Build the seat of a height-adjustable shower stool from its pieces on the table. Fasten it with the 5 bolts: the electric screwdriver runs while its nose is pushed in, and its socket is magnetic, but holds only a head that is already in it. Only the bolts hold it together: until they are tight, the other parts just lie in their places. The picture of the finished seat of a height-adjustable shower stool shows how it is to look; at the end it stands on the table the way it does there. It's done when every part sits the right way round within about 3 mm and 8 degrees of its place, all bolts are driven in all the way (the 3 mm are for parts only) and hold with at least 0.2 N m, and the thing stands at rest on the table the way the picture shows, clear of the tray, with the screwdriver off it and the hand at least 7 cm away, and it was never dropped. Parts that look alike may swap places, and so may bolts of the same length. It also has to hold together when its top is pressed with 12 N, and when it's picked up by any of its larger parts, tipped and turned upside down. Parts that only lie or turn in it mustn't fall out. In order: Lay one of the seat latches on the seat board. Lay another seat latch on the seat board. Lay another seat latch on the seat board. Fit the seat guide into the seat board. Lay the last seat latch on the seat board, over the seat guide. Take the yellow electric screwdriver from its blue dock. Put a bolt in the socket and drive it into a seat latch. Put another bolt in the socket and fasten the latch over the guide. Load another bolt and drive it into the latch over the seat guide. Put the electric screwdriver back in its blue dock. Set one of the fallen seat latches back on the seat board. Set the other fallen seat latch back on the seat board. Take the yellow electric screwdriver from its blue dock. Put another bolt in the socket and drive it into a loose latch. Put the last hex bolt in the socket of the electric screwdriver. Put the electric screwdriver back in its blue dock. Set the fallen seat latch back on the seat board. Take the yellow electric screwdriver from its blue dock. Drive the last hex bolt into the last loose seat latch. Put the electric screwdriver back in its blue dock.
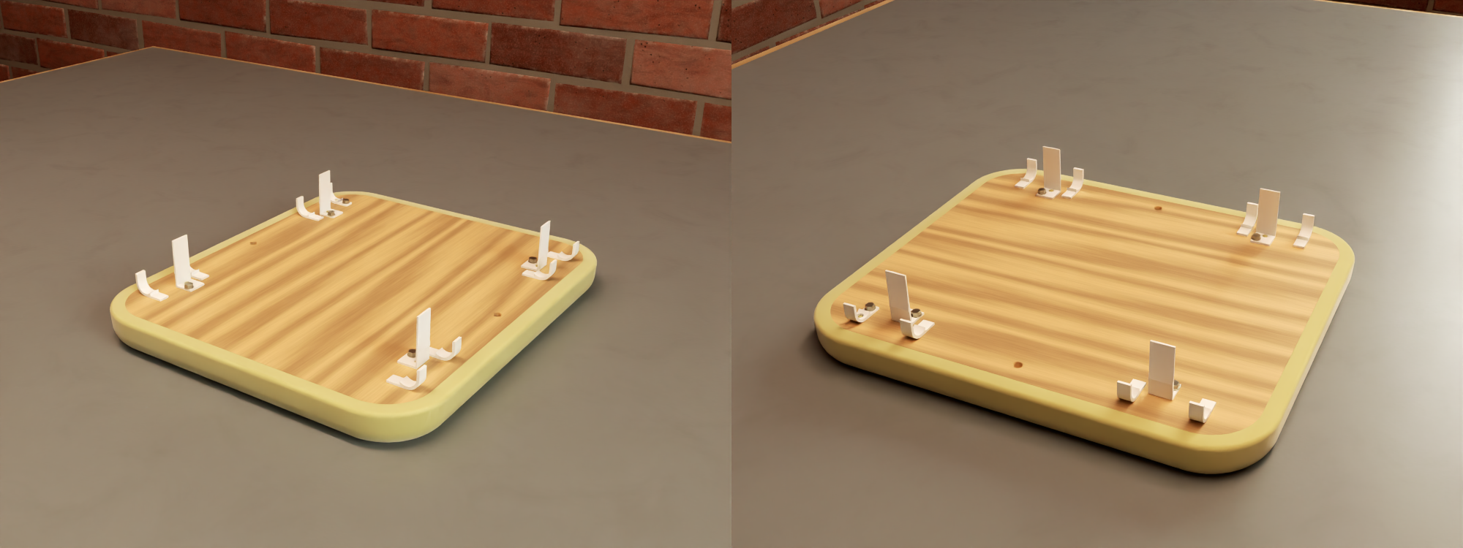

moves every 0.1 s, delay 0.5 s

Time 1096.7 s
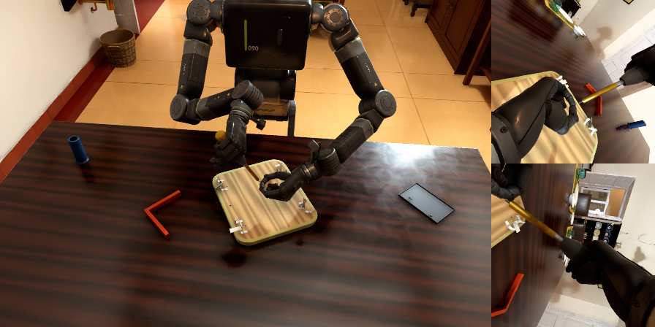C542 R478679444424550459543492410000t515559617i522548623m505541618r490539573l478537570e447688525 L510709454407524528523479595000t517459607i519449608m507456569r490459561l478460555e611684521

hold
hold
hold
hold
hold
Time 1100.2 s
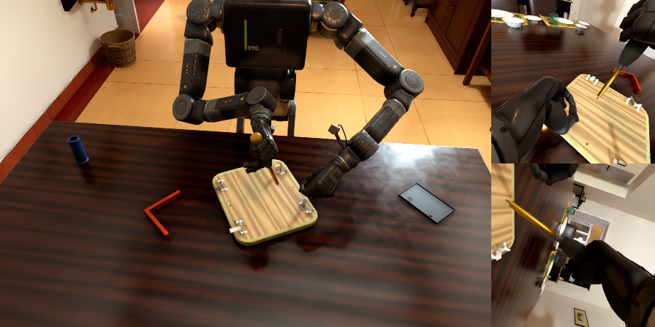C542 R502677437438532428574492433000t515559617i522548623m505541618r490539573l478537570e451686522 L543709449434571523529496596000t517459607i519449608m507456569r490459561l478460555e630665521

R534497492496483505500 L530509497495495482500
R533497491495484506500 L530511497495494482500
R532499491495484506500 L528513497496493482500
R531501491496485505500 L527514497497493483500
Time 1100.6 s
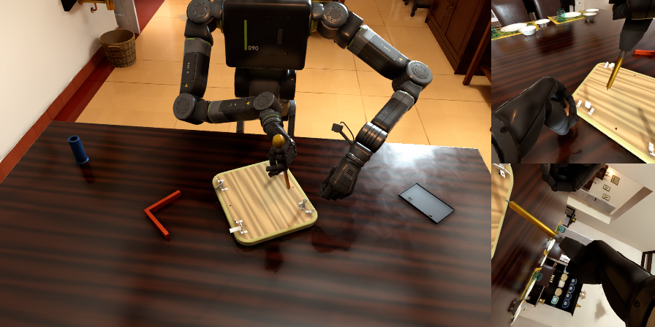C542 R517677432454521414588496452000t515559617i522548623m505541618r490539573l478537570e452684519 L558711447454588514527499596000t517459607i519449608m507456569r490459561l478460555e635659523

R524509493497488504500 L523513497497494485500
R513519496499493502500 L517510498497495489500
R504523498 L509505500498497493500
R500521500
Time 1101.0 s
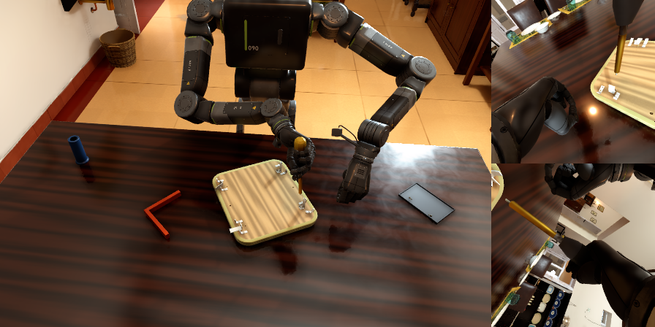C542 R533676428474511404596502474000t515559617i522548623m505541618r490539573l478537570e454679514 L572716445478597505519500598000t517459607i519449608m507456569r490459561l478460555e637657525

R498514501500499500500
hold
R499499501
R499498501501500500500
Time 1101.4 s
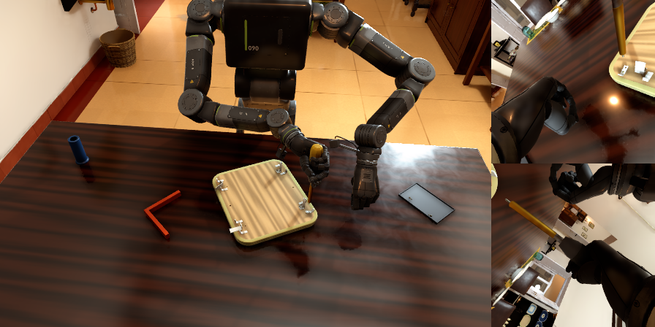C542 R544680424489504401599507489000t515559617i522548623m505541618r490539573l478537570e458677512 L583722443498600499510501599000t517459607i519449608m507456569r490459561l478460555e637658526

R499498501
hold
hold
hold
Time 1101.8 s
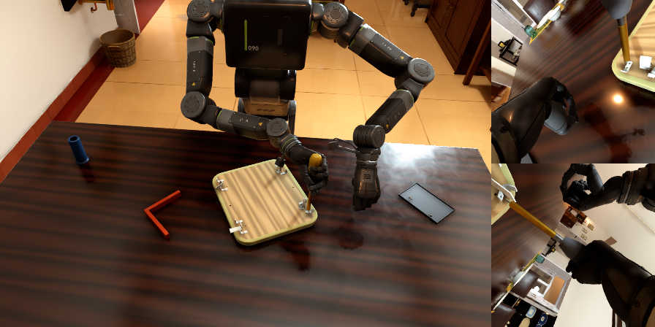C542 R544687424490504401599508491000t515559617i522548623m505541618r490539573l478537570e459680515 L584722443501600499509501600000t517459607i519449608m507456569r490459561l478460555e637659526

hold
hold
hold
hold
hold
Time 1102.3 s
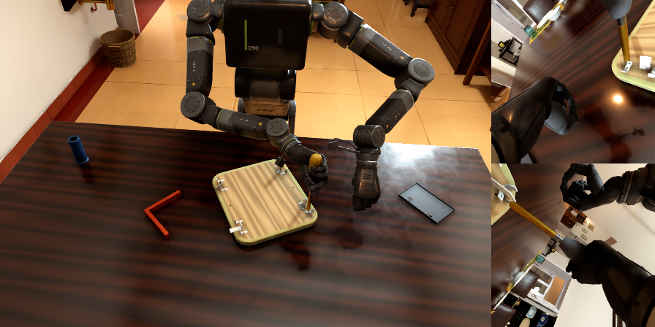C542 R544687424490504401599508491000t515559617i522548623m505541618r490539573l478537570e459680515 L584722443501600499510501600000t517459607i519449608m507456569r490459561l478460555e637659526

hold
hold
hold
hold
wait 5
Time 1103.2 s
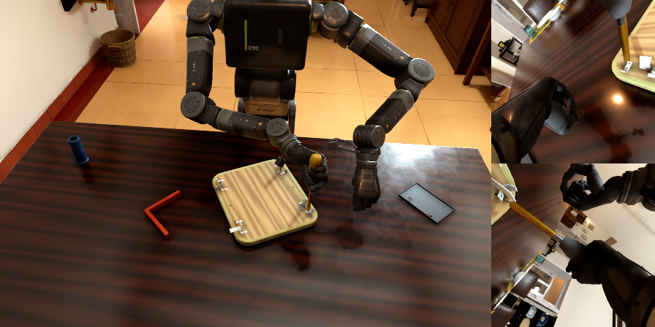C542 R544687424490504401599508491000t515559617i522548623m505541618r490539573l478537570e459680515 L584722443501600499510501600000t517459607i519449608m507456569r490459561l478460555e637659526

hold
hold
hold
hold
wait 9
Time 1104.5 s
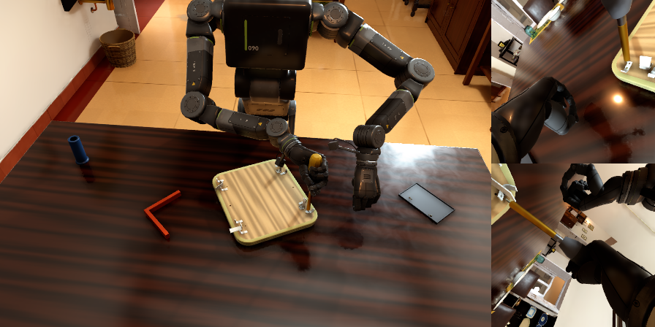C542 R544687424490504401599508491000t515559617i522548623m505541618r490539573l478537570e459680515 L584722443501600499510501600000t517459607i519449608m507456569r490459561l478460555e637659526

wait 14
Rt504507497
hold
Ri498491496
hold
hold
hold
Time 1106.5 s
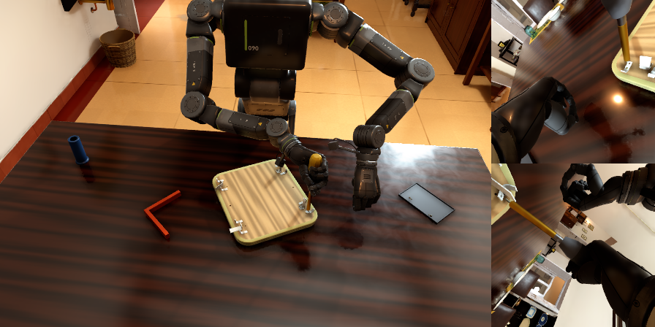C542 R544687424490504401599508491000t515559617i522548623m505541618r490539573l478537570e459680515 L584722443501600499510501600000t517459607i519449608m507456569r490459561l478460555e637659526

hold
hold
hold
hold
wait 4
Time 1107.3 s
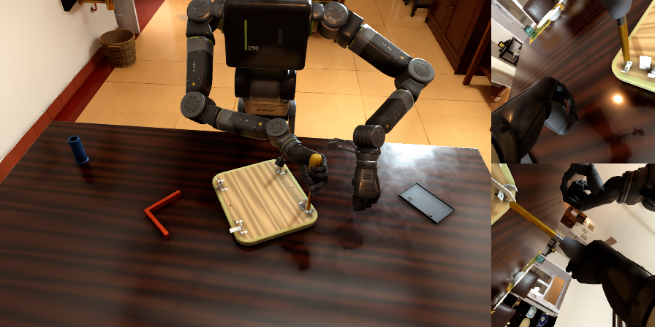C542 R544687424490504401599508491000t514559617i522548623m505541618r490539573l478537570e459680515 L584722443501600499510501600000t517459607i519449608m507456569r490459561l478460555e637659526

hold
hold
Rt504507496
hold
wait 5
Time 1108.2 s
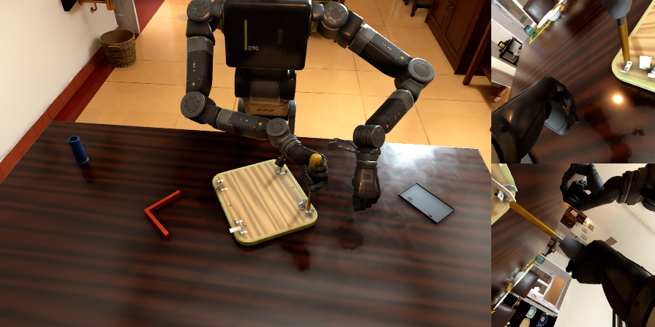C542 R544687424490504401599508491000t514559617i522548623m505541618r490539573l478537570e459680515 L584722443501600499510501600000t517459607i519449608m507456569r490459561l478460555e637659526

hold
hold
hold
hold
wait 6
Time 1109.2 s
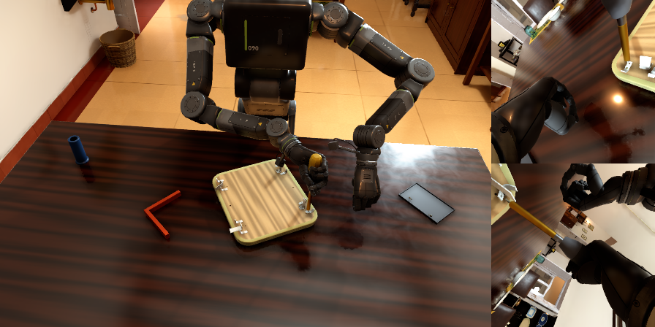C542 R544687424490504401599508491000t515559617i522548623m505540618r490539573l478537570e459680515 L584722443501600499510501600000t517459607i519449608m507456569r490459561l478460555e637659526

hold
hold
hold
hold
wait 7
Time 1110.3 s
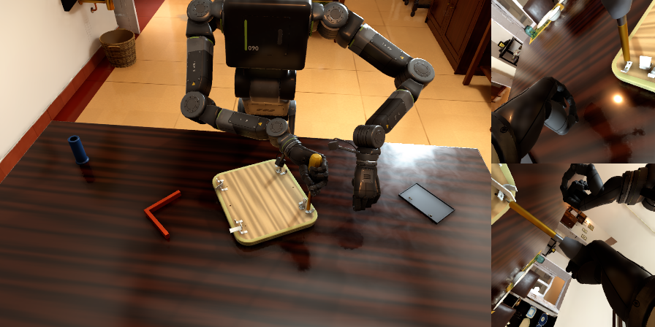C542 R544687424490504401599508491000t515559617i522548623m505540618r490539573l478537570e459680515 L584722443501600499510501600000t517459607i519449608m507456569r490459561l478460555e637659526

hold
hold
hold
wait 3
Rt504506497
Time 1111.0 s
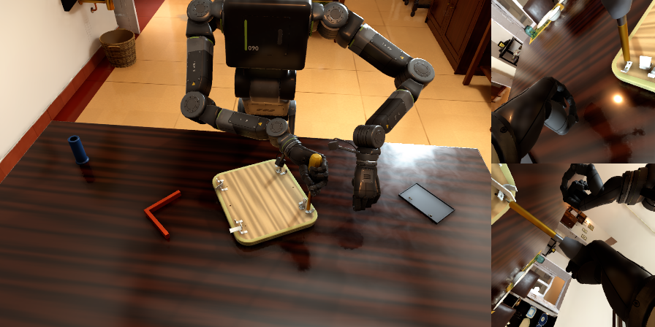C542 R544687424490504401599508491000t515559617i522548623m505540618r490539573l478537570e459680515 L584722443501600499510501600000t517459607i519449608m507456569r490459561l478460555e637659526

hold
hold
hold
hold
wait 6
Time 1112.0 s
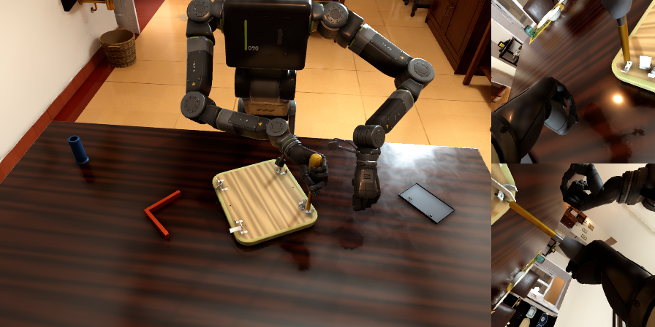C542 R544687424490504401599508491000t515559617i522548623m505540618r490539573l478537570e459680515 L584722443501600499510501600000t517459607i519449608m507456569r490459561l478460555e637659526

hold
hold
hold
hold
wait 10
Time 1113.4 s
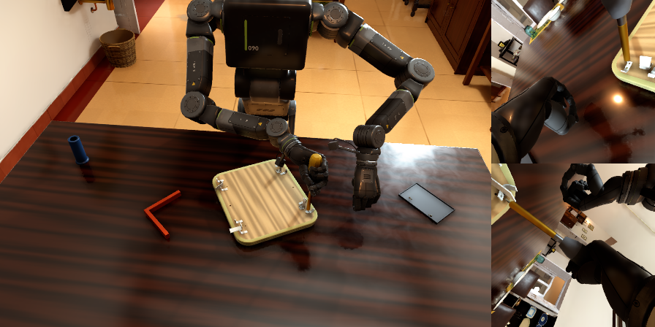C542 R544687424490504401599508491000t515559617i522548623m505540618r490539573l478537570e459680515 L584722443501600499510501600000t517459607i519449608m507456569r490459561l478460555e637659526

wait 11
Rt503506497
hold
R499498501501500500500
hold
R499500502502500501500
hold
R499499502501500501500
hold
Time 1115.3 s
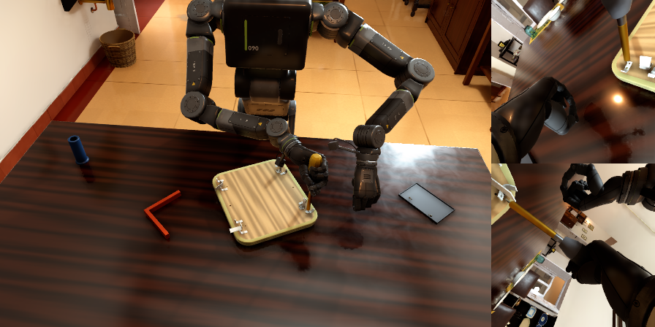C542 R544687424490504401599508491000t514559617i522548623m505540618r490539573l478537570e459680515 L584722443501600499510501600000t517459607i519449608m507456569r490459561l478460555e637659526

hold
hold
hold
hold
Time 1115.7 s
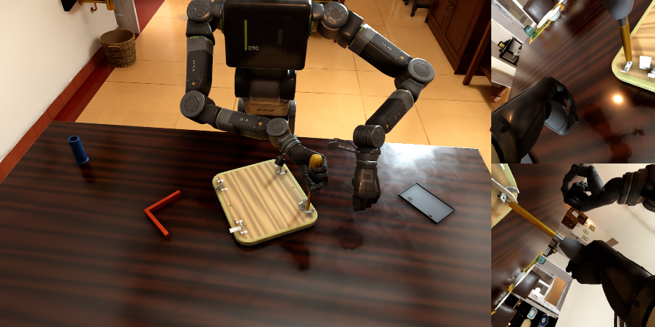C542 R544687424490506401599509491000t514559617i522548623m505540618r490539573l478537570e459679514 L584722443501600499510501600000t517459607i519449608m507456569r490459561l478460555e637659526

hold
hold
hold
hold
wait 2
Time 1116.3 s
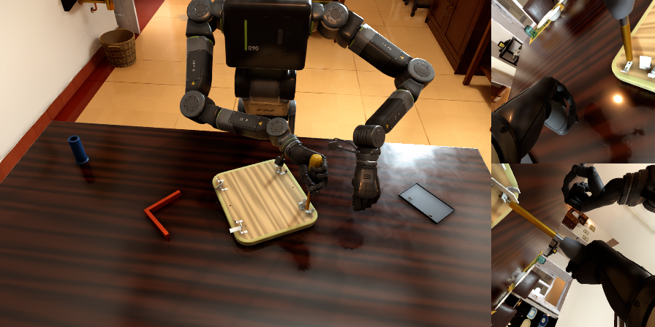C542 R544688424490505401599510491000t514559617i522548623m505540618r490539573l478537570e458679514 L584722443501600499510501600000t517459607i519449608m507456569r490459561l478460555e637659526

hold
hold
hold
hold
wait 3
